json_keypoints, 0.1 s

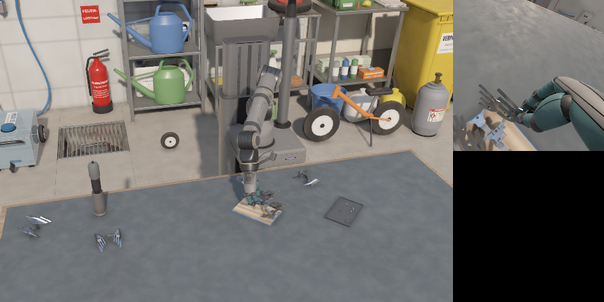R 548 -166 846, -7 34 -94, 80 -54 -26, 0, tips 13 33 104, 18 44 105, 3 45 105. Base. Camera 1788 -625 1843, -82 23 -52, 26 97 1
{"arm": {"points": [557.3, -207.4, 958.2, 540.3, -160.7, 848.5, 556.3, -171.5, 843.2], "thumb": [12.7, 33.4, 104.0], "index": [17.5, 43.8, 105.1], "middle": [2.9, 45.3, 104.7]}, "base": [0.0, 0.0, 0.000]}

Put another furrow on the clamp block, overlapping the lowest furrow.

{"arm": {"points": [565.7, -204.8, 950.5, 539.8, -159.8, 841.9, 555.4, -170.6, 835.5], "thumb": [13.5, 43.3, 100.1], "index": [17.3, 37.9, 103.1], "middle": [3.6, 43.0, 103.4]}, "base": [0.0, 0.1, 0.000]}
